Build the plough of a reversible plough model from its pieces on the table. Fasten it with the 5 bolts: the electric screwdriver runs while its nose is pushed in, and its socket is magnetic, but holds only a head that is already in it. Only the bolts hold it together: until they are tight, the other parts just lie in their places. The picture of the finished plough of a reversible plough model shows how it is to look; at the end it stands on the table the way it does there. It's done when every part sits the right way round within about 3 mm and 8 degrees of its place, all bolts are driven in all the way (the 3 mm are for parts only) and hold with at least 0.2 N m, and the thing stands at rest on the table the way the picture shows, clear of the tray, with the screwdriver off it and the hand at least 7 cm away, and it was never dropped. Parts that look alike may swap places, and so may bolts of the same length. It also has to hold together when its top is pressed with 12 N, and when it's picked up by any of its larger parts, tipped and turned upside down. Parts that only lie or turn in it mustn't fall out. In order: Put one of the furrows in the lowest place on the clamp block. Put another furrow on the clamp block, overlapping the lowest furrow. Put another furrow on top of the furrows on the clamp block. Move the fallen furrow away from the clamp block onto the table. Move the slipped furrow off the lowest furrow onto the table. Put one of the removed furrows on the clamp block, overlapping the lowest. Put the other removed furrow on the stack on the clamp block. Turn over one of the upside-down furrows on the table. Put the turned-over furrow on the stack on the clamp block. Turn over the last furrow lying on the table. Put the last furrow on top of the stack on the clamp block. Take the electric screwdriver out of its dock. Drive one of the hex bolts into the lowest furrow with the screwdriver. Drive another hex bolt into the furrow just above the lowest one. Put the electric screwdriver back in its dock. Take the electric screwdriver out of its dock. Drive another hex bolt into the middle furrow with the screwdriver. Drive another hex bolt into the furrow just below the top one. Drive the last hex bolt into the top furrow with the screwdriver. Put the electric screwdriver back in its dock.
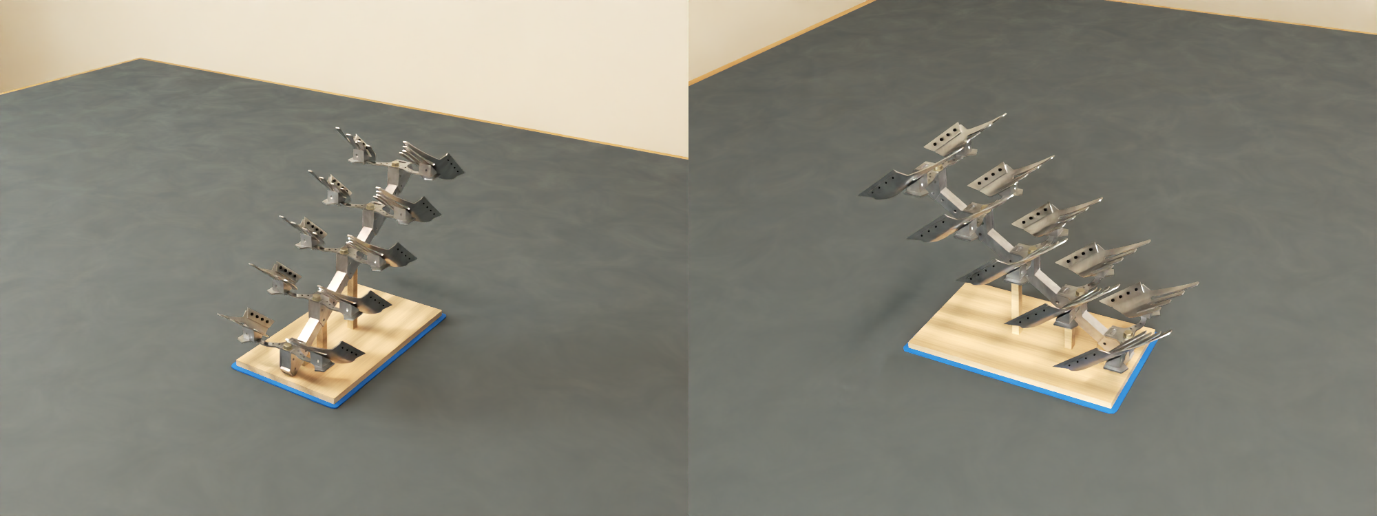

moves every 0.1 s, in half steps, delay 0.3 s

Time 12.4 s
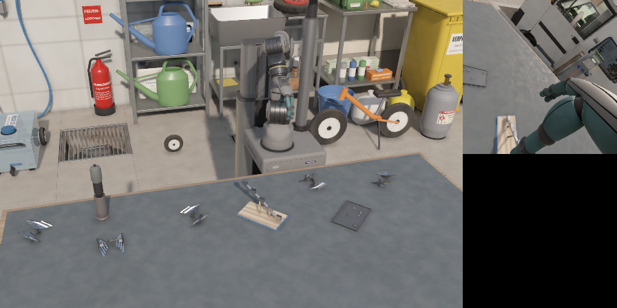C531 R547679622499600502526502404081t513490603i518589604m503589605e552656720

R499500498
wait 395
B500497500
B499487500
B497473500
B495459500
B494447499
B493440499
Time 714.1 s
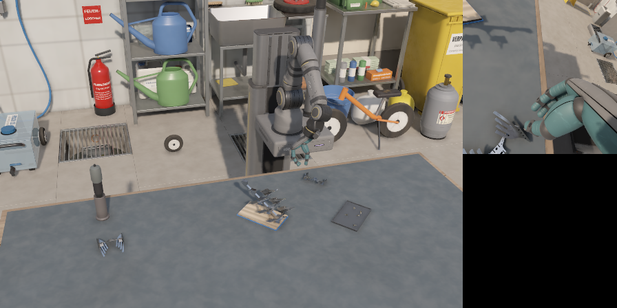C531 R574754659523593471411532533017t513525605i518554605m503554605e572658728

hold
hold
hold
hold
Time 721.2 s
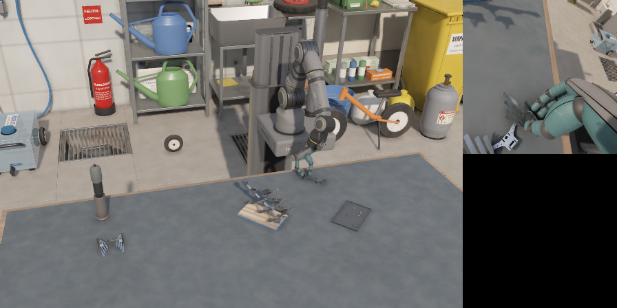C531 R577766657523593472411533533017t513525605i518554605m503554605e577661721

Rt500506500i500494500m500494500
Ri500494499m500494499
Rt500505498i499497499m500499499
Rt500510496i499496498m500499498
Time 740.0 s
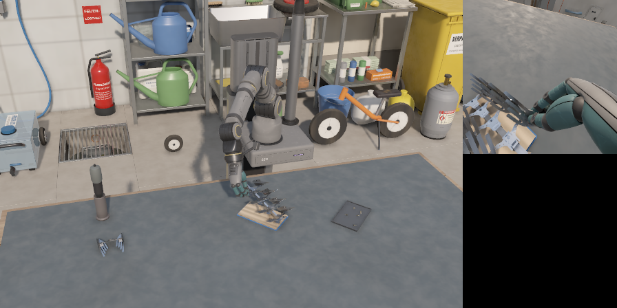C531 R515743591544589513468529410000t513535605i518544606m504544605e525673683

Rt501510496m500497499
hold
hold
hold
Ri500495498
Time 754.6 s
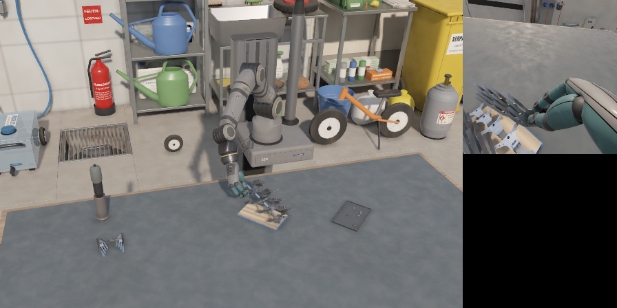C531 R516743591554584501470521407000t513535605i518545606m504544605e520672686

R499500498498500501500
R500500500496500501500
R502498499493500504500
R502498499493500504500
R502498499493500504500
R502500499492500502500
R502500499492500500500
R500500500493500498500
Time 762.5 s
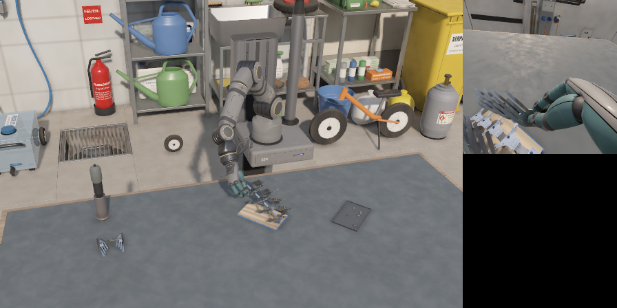C531 R516743591556582493470512405000t513535605i518545606m503544606e518670689

hold
hold
hold
hold
hold
hold
hold
hold
Rt499508497
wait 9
Rt499506498i499495498m500498499
Rt500501500i500499500m500499500
Rt500499500i500501500m500501500
Rt500498500i500501500m500502500
Rt500498500i500502500m500503500
Rt500497500i500503500m500503500
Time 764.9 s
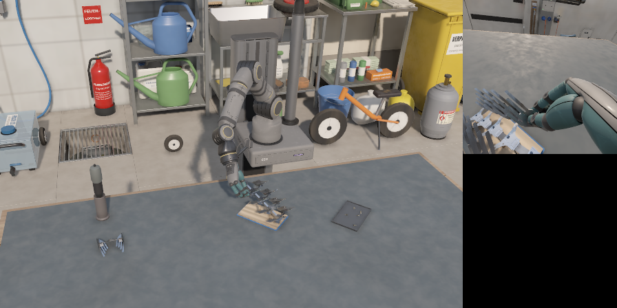C531 R516743591556582493470512405000t513535605i518546606m504545606e518670689

Rt500493500i500506500m500506500
Rt500491499i500507499m500507499
Rt500493499
Rm500503500
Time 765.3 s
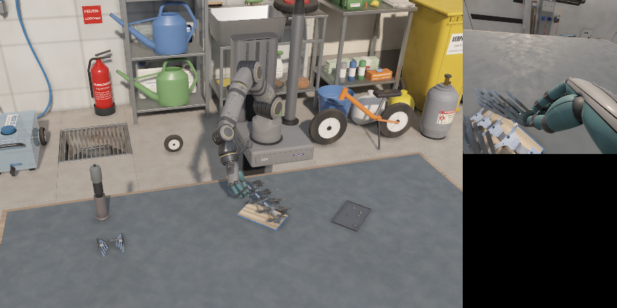C531 R516743591556582493470512405004t513532605i518548606m504548606e518670689

hold
hold
hold
hold
hold
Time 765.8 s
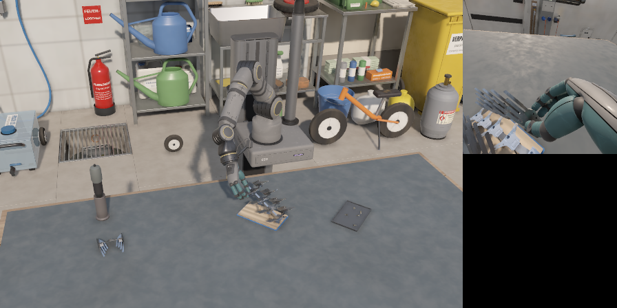C531 R516743591556582493470512405018t513524604i518554605m504555605e518670689

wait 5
R500498500
R496492501
R492486500
R482474503
R476464503
R476464504
R478468504
R486480502
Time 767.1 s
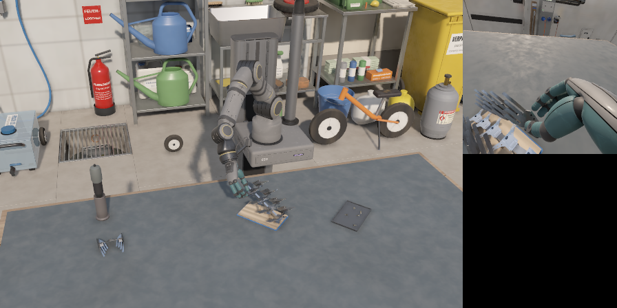C531 R515741591556582493470512405018t513524604i518554605m504555605e518670689

hold
hold
hold
hold
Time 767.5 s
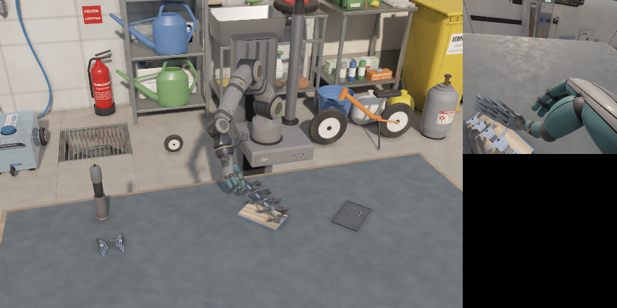C531 R511736592556582493470512405018t513524604i518554605m504555605e518669691

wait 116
Rt499498501i500504501m500501500
Rt499484502i500519500m500511501
Rt498465498i500537495m500531498
Rt500454489i500543489m500542493
Rt500460484i499535486m500542486
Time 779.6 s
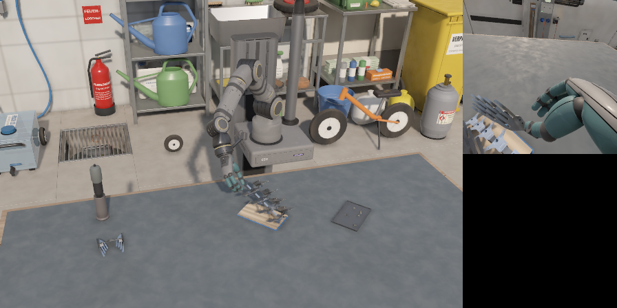C531 R511736592556582493470512405021t513523605i518557606m504555605e518669691

Ri500521487m500526488
Rt501490492i500510493m500515491
Rt501497496
hold
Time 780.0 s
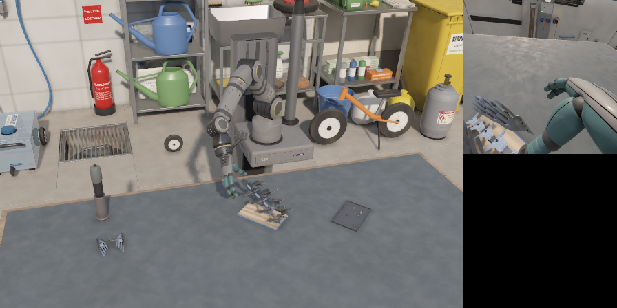C531 R511736592556582493470512405081t512475595i518603595m503601597e518669691

hold
R500496500
R500486500
R500472500
R500450500
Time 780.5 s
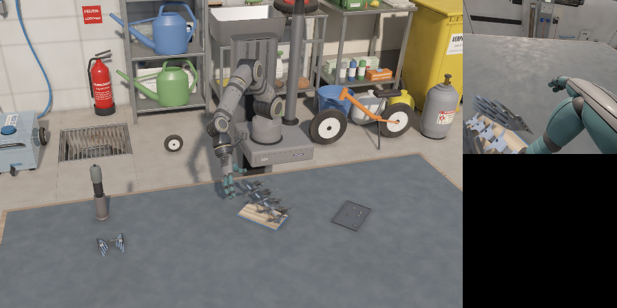C531 R511736592556582493470512405081t513469589i518610590m503611591e518669691

R500434500
R499424498
R499426498
R500440500
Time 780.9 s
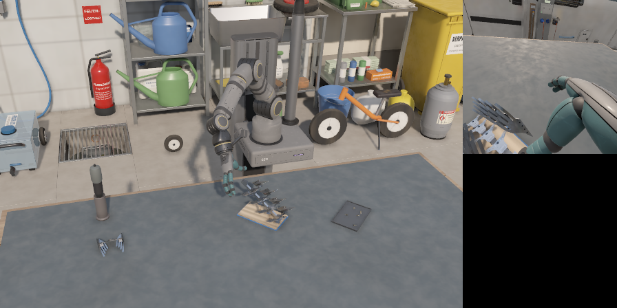C531 R511732592556582493470512405081t513469589i518610590m503611591e519669691

R500458500
hold
hold
hold
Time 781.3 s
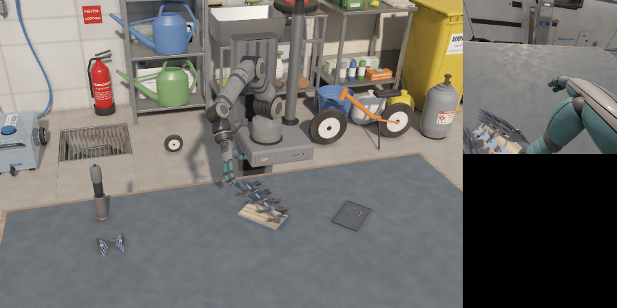C531 R511721592556582493470512405081t513469589i518610590m503611591e521667693

hold
hold
R500500500
hold
B500498500
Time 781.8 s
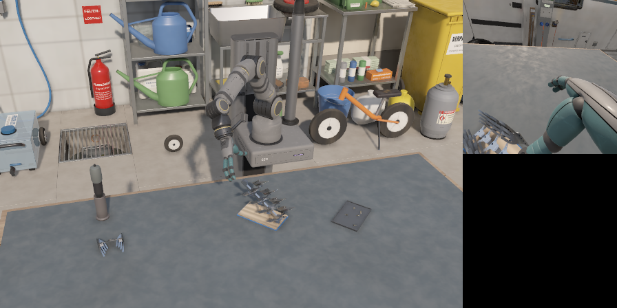C531 R511718592556582493470512405081t513469589i518610590m503611591e521667693

B501493500
B503485500
B504477500
B506469500
B507461500
B508454500
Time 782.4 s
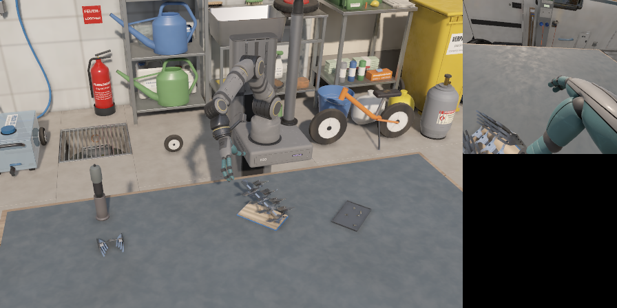C531 R508718591556583493470512405081t513469589i518610590m503611591e519667692

B509448500
B510443499
B511438499
B512433500
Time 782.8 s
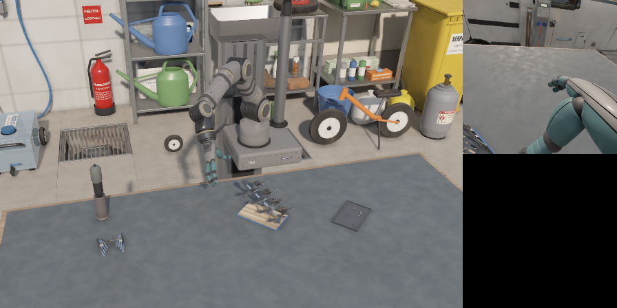C531 R494718584556583493470512405081t513469589i518610590m503611591e505667685

B513429500
B513427500
B513426500
B514426500
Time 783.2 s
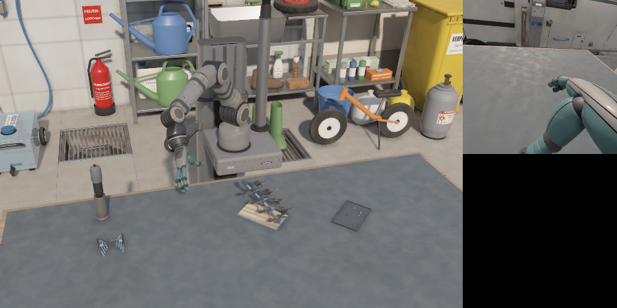C531 R471718573556583493470512405081t513469589i518610590m503611591e482667674

B514426499
B513427499
B512429500
B512433500
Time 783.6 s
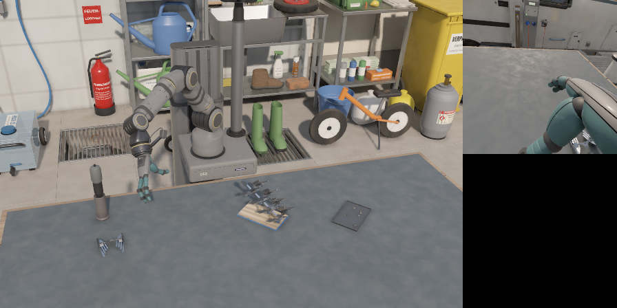C531 R443718560556582493470512405081t513469589i518610590m503611591e454667661

B511437500
B511441500
B510447500
B508453500
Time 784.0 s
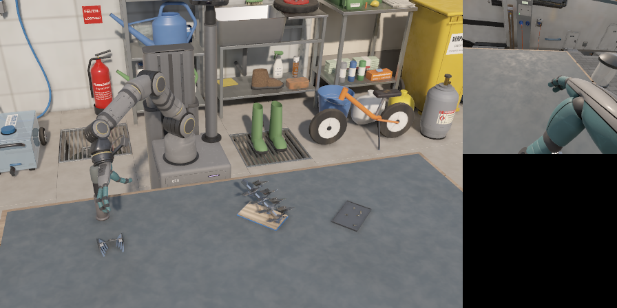C531 R416718547556582493470512405081t513469589i518610590m503611591e427667649

B507460500
B506468500
B505476499
B503484499
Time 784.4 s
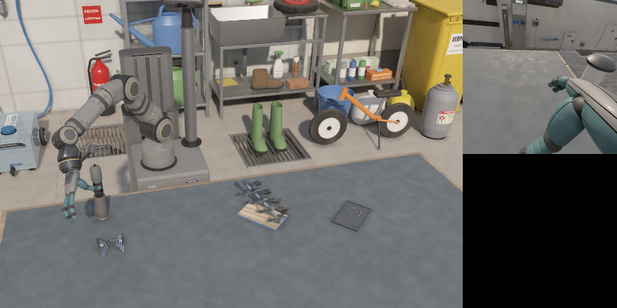C531 R396718537556582493470512405081t513469589i518610590m503611591e407667639

B501491500
hold
hold
hold
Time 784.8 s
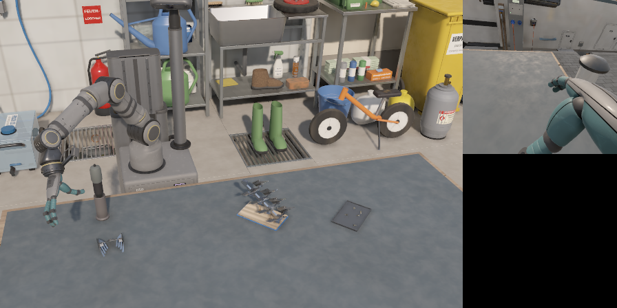C531 R385718533556582493470512406081t513469589i518610590m503611591e397667634

hold
hold
hold
hold
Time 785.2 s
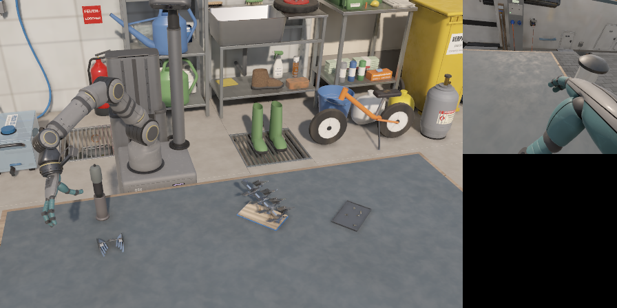C531 R385718533556582492470512405081t513469589i518610590m503611591e396667634

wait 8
R504502499504502499500
R506506500508502500500
R516512504516506500500
R527518509525508501500
R536526517532512504500
R541530522537516504500
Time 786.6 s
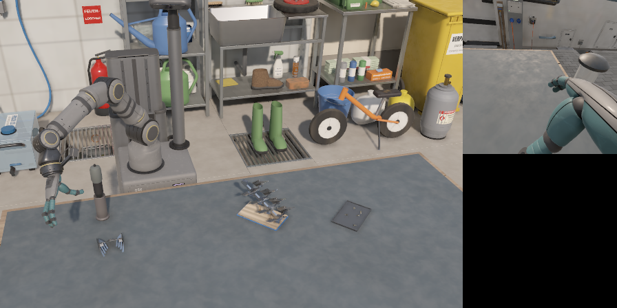C531 R386719533556582494469514406081t513469589i518610590m503611591e396667634

R545534527538520508500
R546536531538522510500
R543538534537524513500
R539540535533524516500
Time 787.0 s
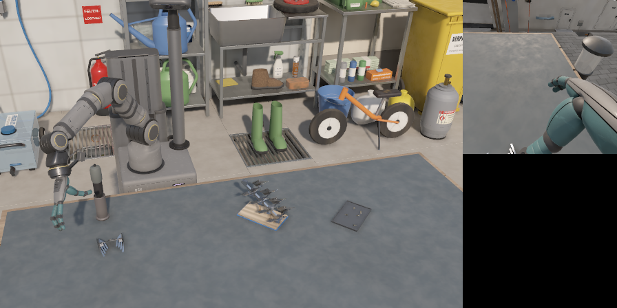C531 R391723536555583504462529412081t513469589i518610590m503611591e400666632

R533540537531526521500
R527540536529526523500
R522538535523526525500
R520536534520526526500
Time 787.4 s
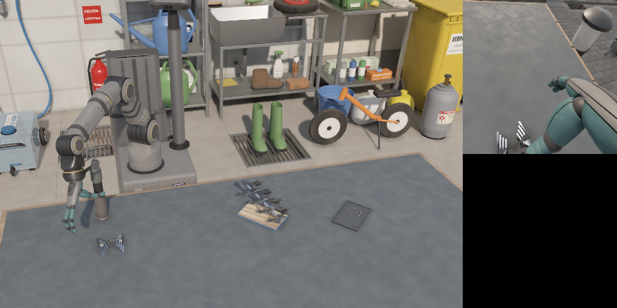C531 R397729542551585514449542425081t513469589i518610590m503611591e405665632

R517536531516526527500
R514536527512524530500t500500501i500499500m500499500
R511536526509524531500
R511536524503522532500t500501502i500498502m500498502
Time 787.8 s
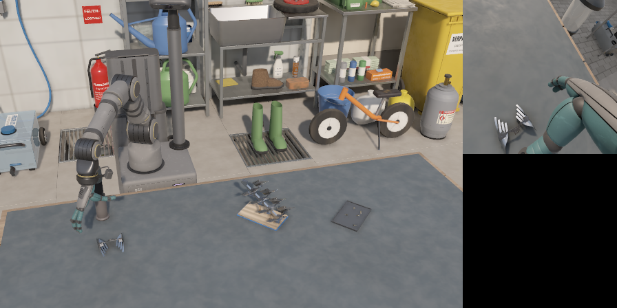C531 R401735548542589518434543439081t513469589i518610590m503611591e411664633

R510536520498522532500t500504504i500496504m500495504
R509536518496520530500t500506505i500495505m500494505
R508538514492520531500t500509507i500495504m500495504
R510538514488518530500t500509506i500494505m500495504
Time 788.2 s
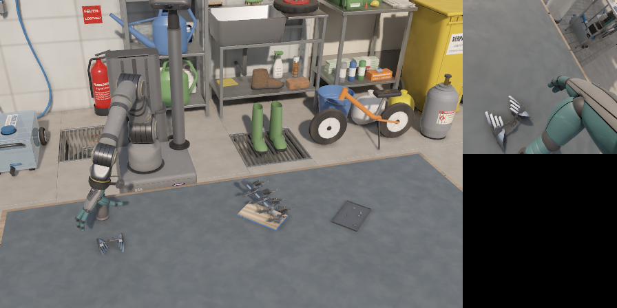C531 R402741552529594517420533451081t513470591i518608591m503609592e416663634

R510536512485516529500t500507504i500493504m500495503
R510534507483512528500i500493504m500495504
R507528504486510523500t500498498m500495503
R505520503488506516500t500499499
